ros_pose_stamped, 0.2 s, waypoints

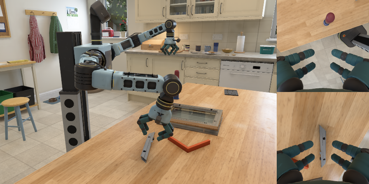R 363 -517 89, -31 6 -95, -93 18 31, 40, tips 19 -28 112, 19 28 112, -19 28 112, -19 -28 112. L 513 324 302, 0 0 -100, -76 -64 0, 35, tips 19 26 110, 19 -25 110, -19 -25 110, -19 26 110. Base. Camera 345 -1257 485, -4 96 -28, 100 4 -1
right_pose: {position: {x: 0.3631, y: -0.5175, z: 0.0890}, orientation: {x: 0.630, y: -0.760, z: -0.123, w: 0.101}}
right_gripper: {position: 0.0396}
right_thumb: {thumb_x: 0.0185, thumb_y: -0.0282, thumb_z: 0.1124}
right_index: {index_x: 0.0186, index_y: 0.0277, index_z: 0.1119}
right_middle: {middle_x: -0.0186, middle_y: 0.0275, middle_z: 0.1120}
right_ring: {ring_x: -0.0186, ring_y: -0.0279, ring_z: 0.1124}
left_pose: {position: {x: 0.5134, y: 0.3239, z: 0.3018}, orientation: {x: 0.907, y: -0.422, z: 0.001, w: 0.001}}
left_gripper: {position: 0.0350}
left_thumb: {thumb_x: 0.0186, thumb_y: 0.0257, thumb_z: 0.1100}
left_index: {index_x: 0.0186, index_y: -0.0254, index_z: 0.1097}
left_middle: {middle_x: -0.0186, middle_y: -0.0252, middle_z: 0.1098}
left_ring: {ring_x: -0.0186, ring_y: 0.0255, ring_z: 0.1098}
base: {forward: 0.0000, left: 0.0000, turn_left: 0.000}

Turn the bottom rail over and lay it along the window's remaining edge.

right_pose: {position: {x: 0.3613, y: -0.5070, z: 0.0792}, orientation: {x: 0.630, y: -0.760, z: -0.123, w: 0.101}}
right_gripper: {position: 0.0337}
right_thumb: {thumb_x: 0.0185, thumb_y: -0.0252, thumb_z: 0.1094}
right_index: {index_x: 0.0186, index_y: 0.0247, index_z: 0.1089}
right_middle: {middle_x: -0.0186, middle_y: 0.0246, middle_z: 0.1090}
right_ring: {ring_x: -0.0186, ring_y: -0.0259, ring_z: 0.1094}
left_pose: {position: {x: 0.5135, y: 0.3238, z: 0.3018}, orientation: {x: 0.907, y: -0.422, z: 0.001, w: 0.001}}
left_gripper: {position: 0.0351}
left_thumb: {thumb_x: 0.0186, thumb_y: 0.0251, thumb_z: 0.1100}
left_index: {index_x: 0.0186, index_y: -0.0259, index_z: 0.1098}
left_middle: {middle_x: -0.0186, middle_y: -0.0250, middle_z: 0.1097}
left_ring: {ring_x: -0.0186, ring_y: 0.0262, ring_z: 0.1099}
